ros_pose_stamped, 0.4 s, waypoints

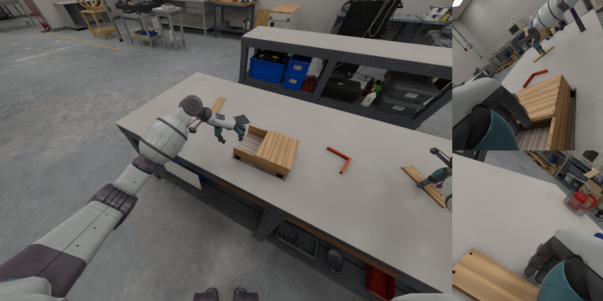R 532 -1015 24, 1 0 -100, 14 -99 0, 72, tips 21 12 153, 30 104 155, 6 104 155. L 706 -27 164, 6 -27 -96, -2 96 -27, 66, tips 21 -15 153, 30 -101 155, 6 -101 154. Base. Head 0 50. Camera 179 0 704, 64 0 -77, 0 -100 0
right_pose: {position: {x: 0.5324, y: -1.0146, z: 0.0240}, orientation: {x: -0.998, y: -0.068, z: -0.003, w: 0.000}}
right_gripper: {position: 0.0718}
right_thumb: {thumb_x: 0.0212, thumb_y: 0.0118, thumb_z: 0.1534}
right_index: {index_x: 0.0296, index_y: 0.1037, index_z: 0.1548}
right_middle: {middle_x: 0.0056, middle_y: 0.1043, middle_z: 0.1549}
left_pose: {position: {x: 0.7061, y: -0.0269, z: 0.1638}, orientation: {x: -0.014, y: 0.990, z: -0.137, w: 0.031}}
left_gripper: {position: 0.0655}
left_thumb: {thumb_x: 0.0212, thumb_y: -0.0150, thumb_z: 0.1532}
left_index: {index_x: 0.0300, index_y: -0.1010, index_z: 0.1545}
left_middle: {middle_x: 0.0057, middle_y: -0.1009, middle_z: 0.1540}
base: {forward: 0.0000, left: 0.0000, turn_left: 0.000}
head: {pan: -0.001, tilt: 0.874}

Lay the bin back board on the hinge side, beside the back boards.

right_pose: {position: {x: 0.5325, y: -1.0147, z: 0.0218}, orientation: {x: -0.998, y: -0.068, z: -0.003, w: 0.000}}
right_gripper: {position: 0.0677}
right_thumb: {thumb_x: 0.0213, thumb_y: 0.0158, thumb_z: 0.1534}
right_index: {index_x: 0.0295, index_y: 0.1007, index_z: 0.1548}
right_middle: {middle_x: 0.0056, middle_y: 0.1002, middle_z: 0.1549}
left_pose: {position: {x: 0.7062, y: -0.0270, z: 0.1637}, orientation: {x: -0.014, y: 0.990, z: -0.137, w: 0.031}}
left_gripper: {position: 0.0660}
left_thumb: {thumb_x: 0.0212, thumb_y: -0.0147, thumb_z: 0.1532}
left_index: {index_x: 0.0300, index_y: -0.1012, index_z: 0.1545}
left_middle: {middle_x: 0.0058, middle_y: -0.1006, middle_z: 0.1540}
base: {forward: 0.0001, left: 0.0002, turn_left: 0.000}
